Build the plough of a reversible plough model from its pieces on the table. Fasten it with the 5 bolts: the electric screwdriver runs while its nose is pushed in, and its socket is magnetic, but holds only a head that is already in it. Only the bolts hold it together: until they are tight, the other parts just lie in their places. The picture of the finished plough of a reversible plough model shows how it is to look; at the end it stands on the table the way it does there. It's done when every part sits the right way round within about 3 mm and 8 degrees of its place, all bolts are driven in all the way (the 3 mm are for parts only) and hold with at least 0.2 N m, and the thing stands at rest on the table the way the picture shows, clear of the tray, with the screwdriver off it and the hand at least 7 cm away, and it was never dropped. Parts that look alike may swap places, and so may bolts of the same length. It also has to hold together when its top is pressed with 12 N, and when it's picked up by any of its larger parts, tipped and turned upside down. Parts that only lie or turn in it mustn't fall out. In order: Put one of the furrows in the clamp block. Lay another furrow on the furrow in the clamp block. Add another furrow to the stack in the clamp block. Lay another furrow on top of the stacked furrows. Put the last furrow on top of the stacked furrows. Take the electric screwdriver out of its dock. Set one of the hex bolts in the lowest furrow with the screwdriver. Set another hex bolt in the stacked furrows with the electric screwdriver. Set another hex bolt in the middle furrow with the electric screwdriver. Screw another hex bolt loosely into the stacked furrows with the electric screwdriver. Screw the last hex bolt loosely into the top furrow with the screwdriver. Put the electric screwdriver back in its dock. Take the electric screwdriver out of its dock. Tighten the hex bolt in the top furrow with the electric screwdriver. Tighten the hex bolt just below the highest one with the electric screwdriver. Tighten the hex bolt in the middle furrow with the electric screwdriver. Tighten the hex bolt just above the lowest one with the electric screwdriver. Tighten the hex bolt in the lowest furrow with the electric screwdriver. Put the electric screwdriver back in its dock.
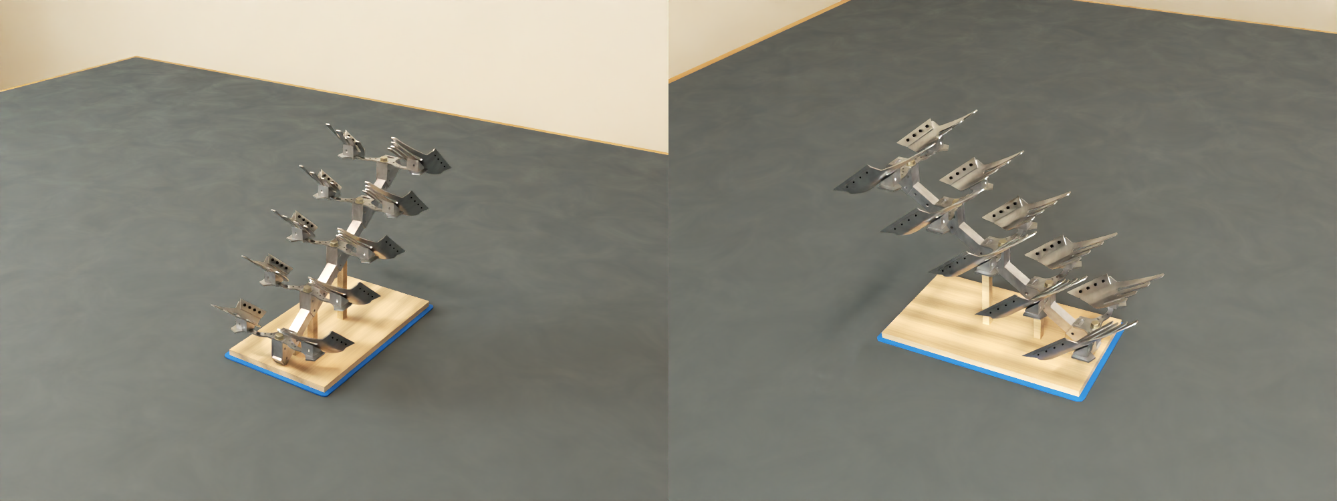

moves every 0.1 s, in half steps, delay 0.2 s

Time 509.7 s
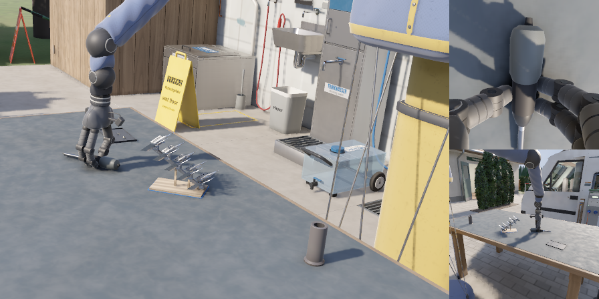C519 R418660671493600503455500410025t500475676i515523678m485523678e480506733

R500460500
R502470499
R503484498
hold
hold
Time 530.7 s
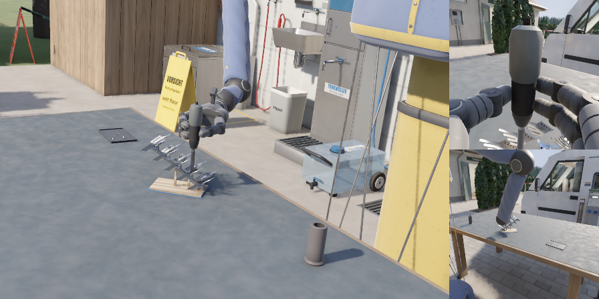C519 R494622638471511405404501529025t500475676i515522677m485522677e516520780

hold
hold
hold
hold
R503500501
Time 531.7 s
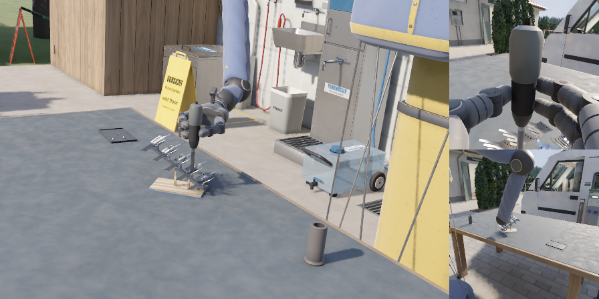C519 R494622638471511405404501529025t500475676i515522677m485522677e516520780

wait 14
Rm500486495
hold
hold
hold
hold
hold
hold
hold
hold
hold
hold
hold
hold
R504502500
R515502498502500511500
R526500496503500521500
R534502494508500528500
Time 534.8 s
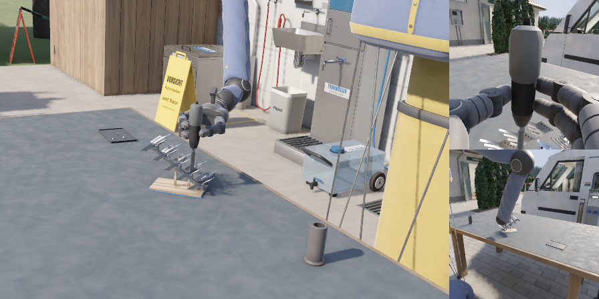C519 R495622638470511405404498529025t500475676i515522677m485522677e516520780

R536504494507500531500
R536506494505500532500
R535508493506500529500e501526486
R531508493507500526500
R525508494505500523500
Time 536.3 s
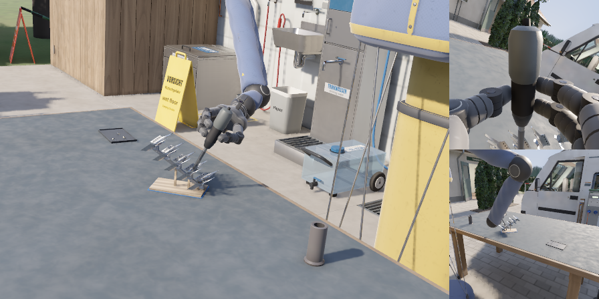C519 R508619635467507406412460528025t500475676i515522677m485522677e518526779

hold
hold
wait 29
Rm500486496
hold
hold
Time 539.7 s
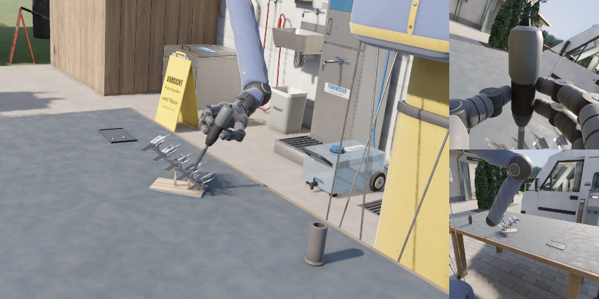C519 R509619635467507406412460528025t500475676i515522677m485522677e518525779

hold
Rm500486495
hold
hold
hold
hold
hold
Ri500483493
hold
hold
hold
hold
hold
hold
hold
hold
hold
hold
hold
hold
hold
hold
hold
Ri500483494
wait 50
R502492499
R502478499
R502458499
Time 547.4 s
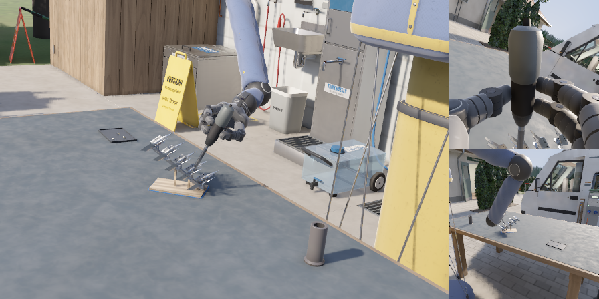C519 R509618635467507406412460528025t500475676i515522677m485522677e518525779

R501432497504498500500
R493416497512498497500
R478412490527500491500
R466422486540500485500
R462452488546498484500i500484494
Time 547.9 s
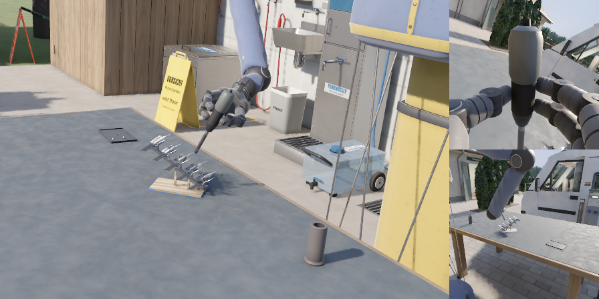C519 R507604634468514406412460525025t500475676i515522677m485522677e518507787

R463482489549498484500m500485495
R462498491549498484500
R463504492545498485500
R464508494543498486500e470482478
R466512495543498486500
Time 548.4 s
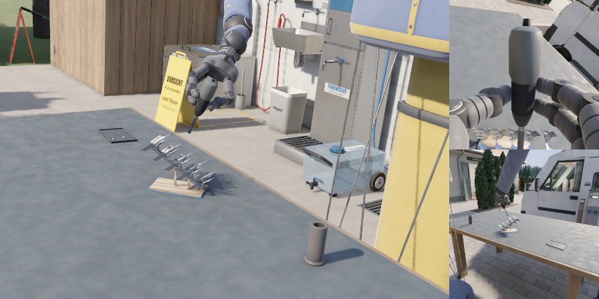C519 R495598632474559424406468508025t500475676i515522677m485522677e516490791

R463516497551500483500
R458518497553500484500
R461526498552498485500t500520493
R468532505553494487500
R476538514554488489500
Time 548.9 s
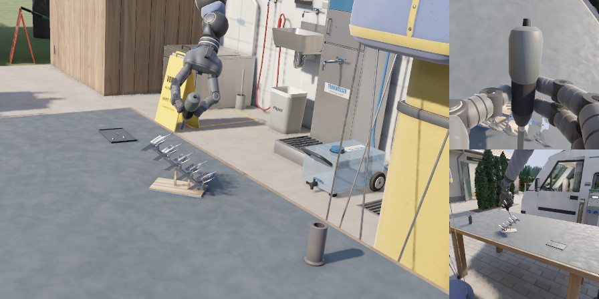C519 R486605632484587453402480496025t500475676i515522677m485522677e501492775

R490536530551472495500
R510532548543454502500
R525522564528442508500
R536514574518436510500
R535512584512434509500e532482553
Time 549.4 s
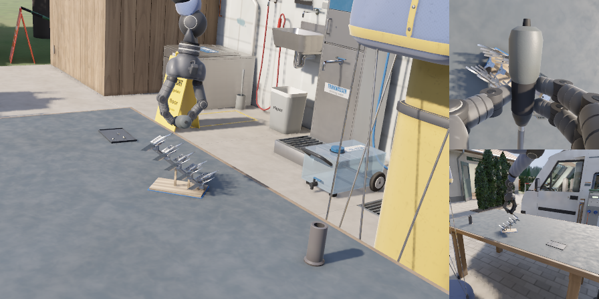C519 R483615642493599486407488464025t500475677i515522677m485522677e489496758

R528514588510434508500
R518512592510434508500
R512510598510436508500
R505508605510436508500
R498508609510434508500
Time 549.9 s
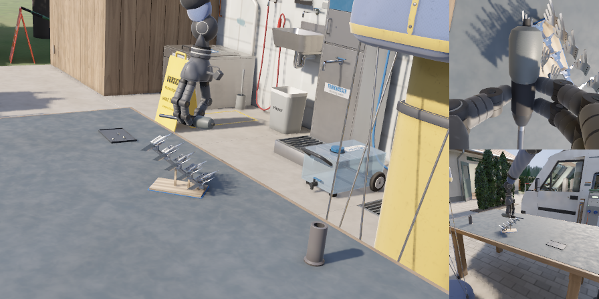C519 R490619666491599491448488416025t500475677i515522677m485522677e500490775

R488504612511434507500
R478502614511434507500t500520492
R468502613511434507500
R459500614511434507500
R451496612513434506500
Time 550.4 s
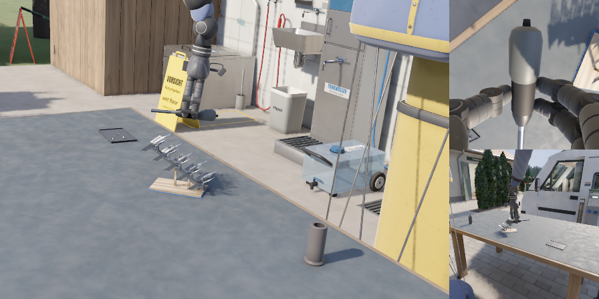C519 R486622697489599495508496400025t500475676i515522677m485522677e518479794

R442494610513434506500
R435490602515434505500
R430488596515434505500
R422486587514434503500
R416482581514434503500
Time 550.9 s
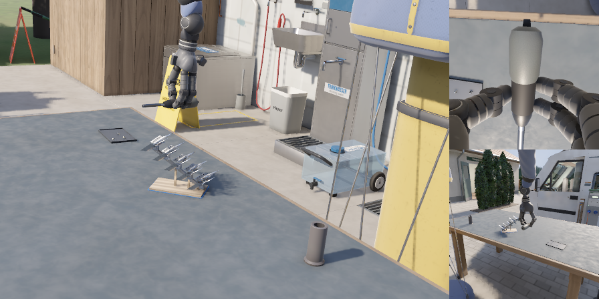C519 R468622730486599499570509429025t500475676i515522677m485522677e529471803

R411480573515434505500
R407480566516436504500
R405478560518434503500
R404476551516434504500
R404476539515436502500
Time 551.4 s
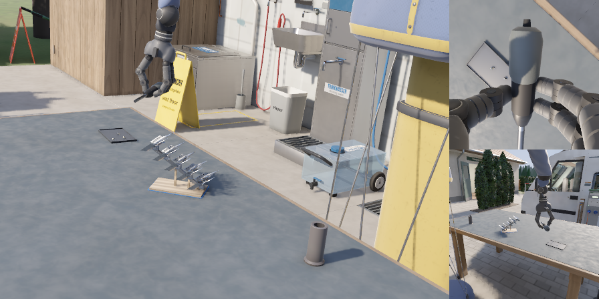C519 R445619749484599502597516479025t500475676i515522677m485522677e528470802

R406478531517436501500
R406478519518434503500
R409480513520434502500e450524460
R412480502519436500500
R404480495521426499500
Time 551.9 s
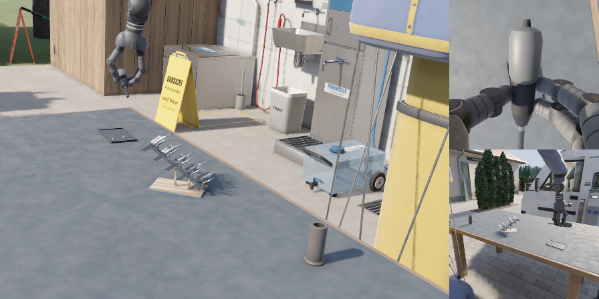C519 R419614759481598505590515541025t500475676i515522677m485522677e520476796

R417498487521432499500
R435524485521440499500
R457554486514456501500
R479582489508474502500
R496594493504488502500e464544452
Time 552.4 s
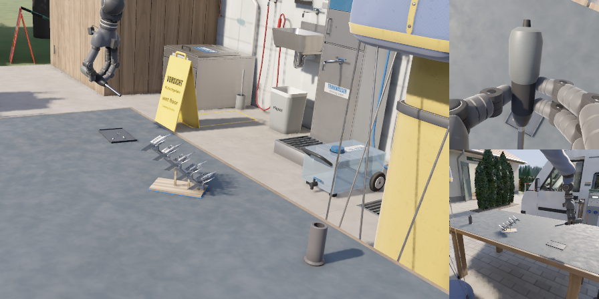C519 R397617757479597510551502586025t500475676i515522677m485522677e506483782

R504592495
R505578497
R508566498
R506546499
R506532499
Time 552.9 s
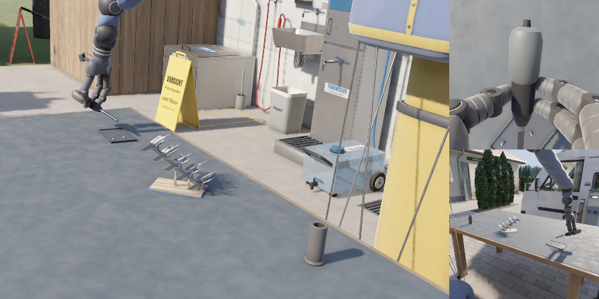C519 R395642757479597510543500590025t500475676i515522677m485522677e499494773

R504514500
hold
hold
hold
hold
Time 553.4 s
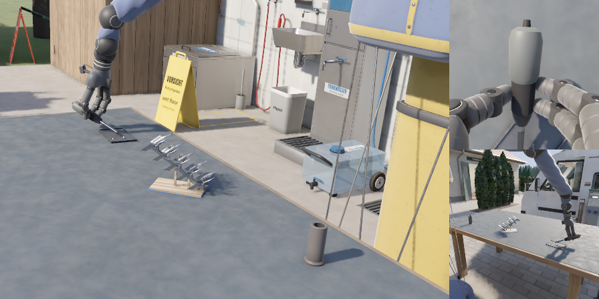C519 R395648756478597510544500590025t500475676i515522677m485522677e498496771

hold
hold
Rm500485494
hold
hold
Ri500484495
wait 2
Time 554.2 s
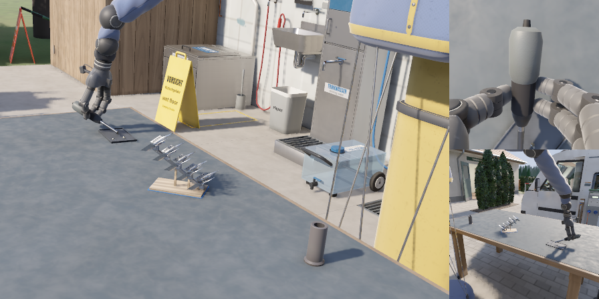C519 R395648756478597510544500590025t500475676i515522677m485522677e498496771

Ri500484494
hold
hold
hold
hold
hold
hold
hold
hold
hold
Rm500485495
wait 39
R508494498501498502500
R518498491
R527502486501498502500
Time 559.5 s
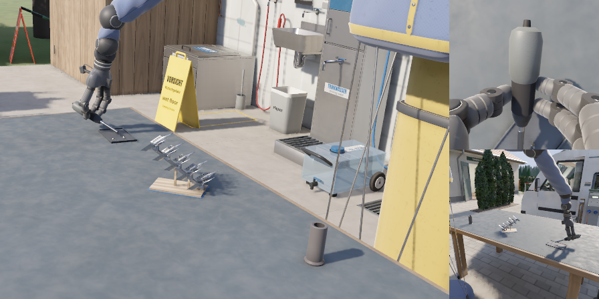C519 R395648756478597510543500590025t500475676i515522678m485522677e499496771

R526504484
R522502489501498502500
R516500492
R515500493
R518498491
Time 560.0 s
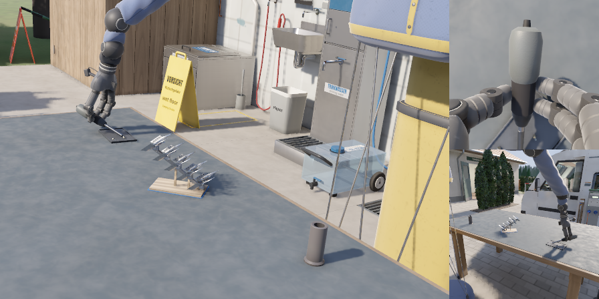C519 R400651753476597511542500591025t500475676i515522678m485522677e500496774

R523494491
R528492488
R529492487
R526494489
R517494494
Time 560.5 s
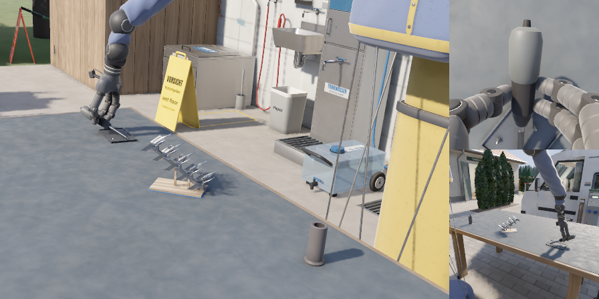C519 R405651751476597511542500591025t500475676i515522678m485522677e502494776

hold
R502494499
R497496502
R493494504
R493494504
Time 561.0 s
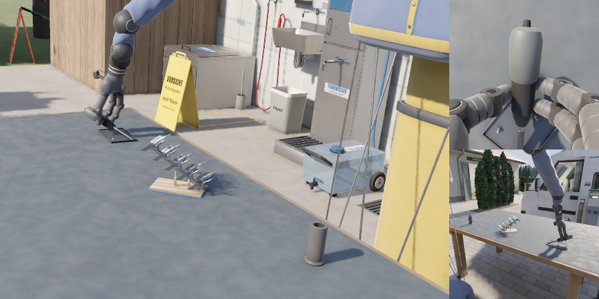C519 R408651750477597511542500591025t500475676i515522678m485522677e503494777

R495492503
R498494501
hold
hold
hold
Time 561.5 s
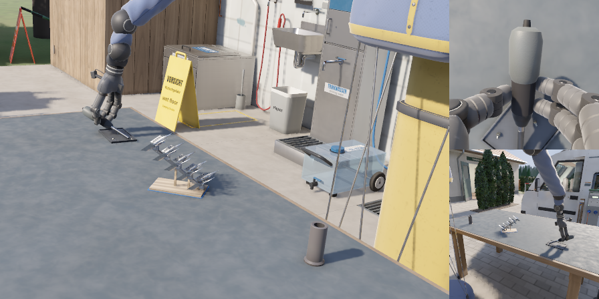C519 R406651751477597511542500591025t500475676i515522678m485522677e502495776

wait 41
Ri500483494
hold
R506492499
R512492497
R516494495
R514494496
R512494497
R512494497
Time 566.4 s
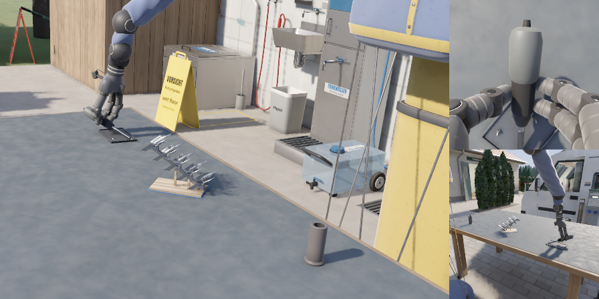C519 R408651750476597511542500591025t500475676i515522678m485522677e503494777

R511494496
hold
R500494493500496500500
R497496488500488500500
R496496481500482500500
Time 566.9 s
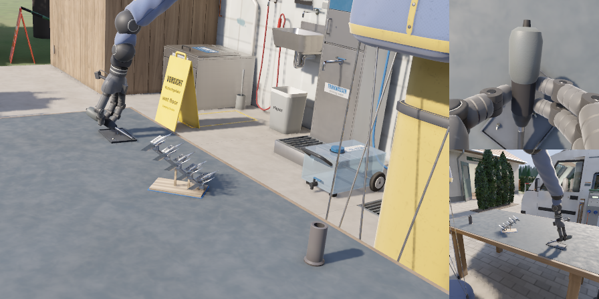C519 R409651749476597511541500591025t500475676i515522678m485522677e503494778

R495494480500478500500
R494492478500476500500
R495492477501476502500
R496494474499476503500
R498494473498476501500
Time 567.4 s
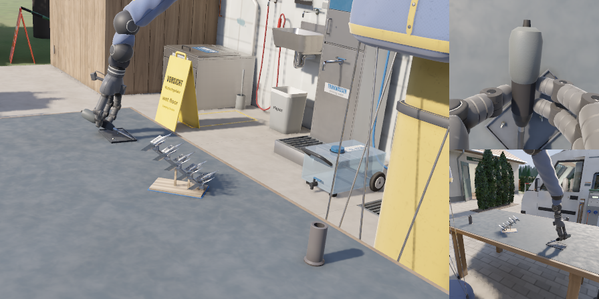C519 R407651744475597506523500597025t500475676i515522678m485522677e502494777

R499492475500476500500
R500492477500476500500
R502494476500474500500
R503494475500474500500
R505494478498480501500
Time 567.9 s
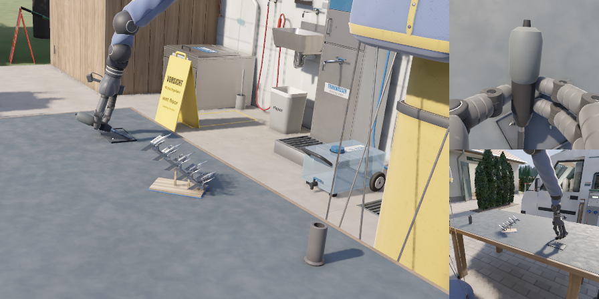C519 R406651737474597500500500600025t500475676i515522678m485522677e502494776

R506494482498484501500e491502489
R505494490500488500500
hold
R506494499
R508494502
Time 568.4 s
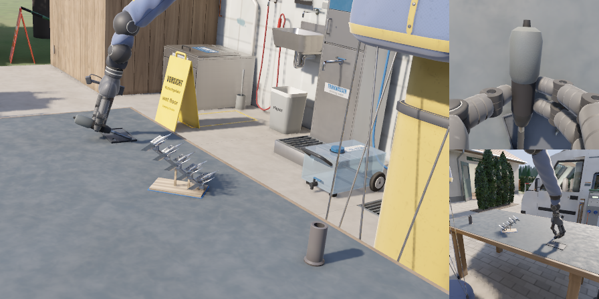C519 R406651732475597496483500599025t500475676i515522678m485522677e501493775

R508494502
hold
R501494497
R497494495
R493494492
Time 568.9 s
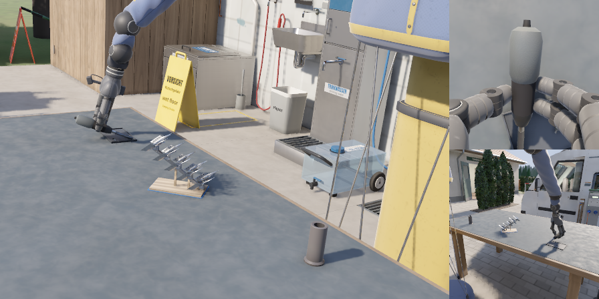C519 R407651733475597496484500599025t500475676i515522678m485522677e501493775

R491494494
R495494496
hold
hold
hold
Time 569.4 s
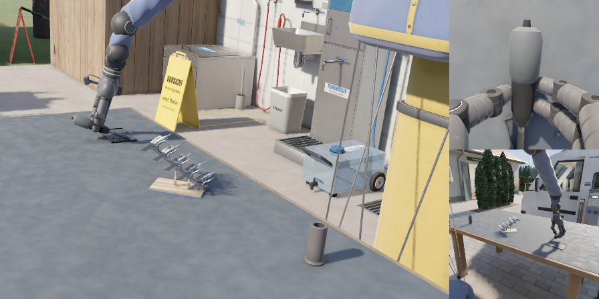C519 R405651732475597496484500599025t500475676i515522678m485522677e500494774

R502494499
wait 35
Rm500486495
hold
hold
hold
hold
hold
hold
hold
hold
hold
hold
hold
Ri500483493
hold
hold
hold
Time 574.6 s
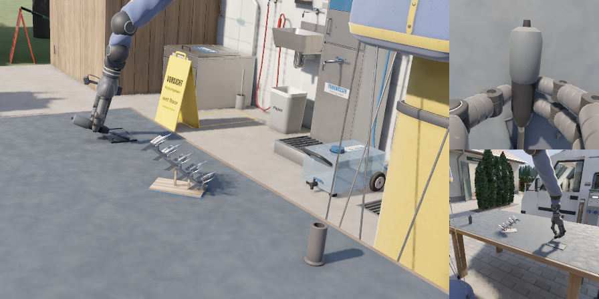C519 R405651732475597496484500599025t500475676i515522677m485522677e500494774

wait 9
R504494500504502502500
R506492499509504504500
R507492496514506503500
R508492498518506503500
R508492498521508504500
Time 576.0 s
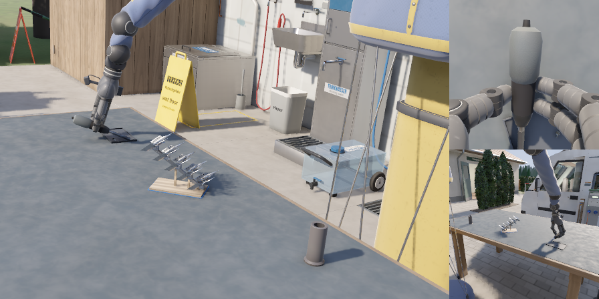C519 R405651732473596502486494599025t500475676i515522677m485522677e499494773

R508492498521508504500
R508494498518506503500
R509496499
R508498502505502501500
R508496502
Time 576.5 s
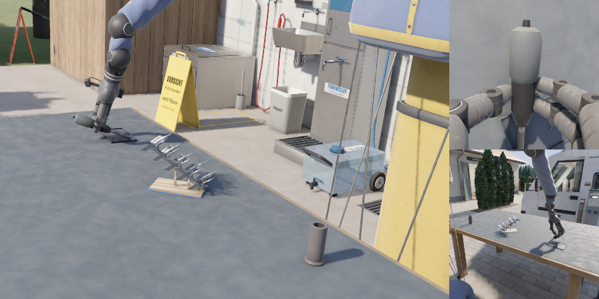C519 R407651732471594519492478597025t500475676i515522677m485522677e496496768

R509494499
hold
R506496499
hold
R506496499
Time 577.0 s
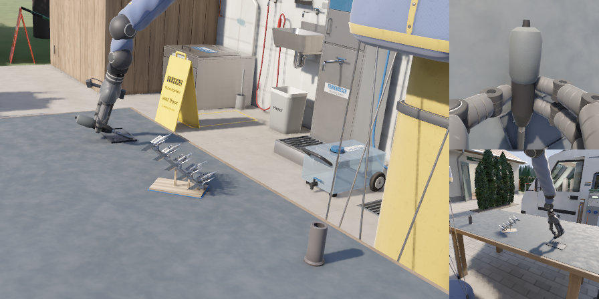C519 R408651732471594520493477597025t500475676i515522677m485522677e496496768

hold
R506496499503502501500
R506496499510504501500
R505496497515506502500
R507496496518508503500
R507496496518508503500i500484494
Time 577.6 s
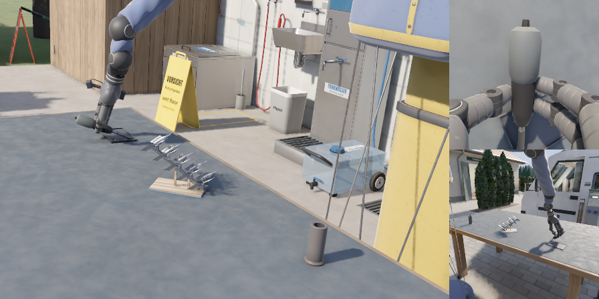C519 R408651732471592525494473596025t500475676i515522677m485522677e494497765

R507498496518506503500
R506498499518506503500m500485495
R503496498518508503500
R502494496518508503500
R503496493518506503500
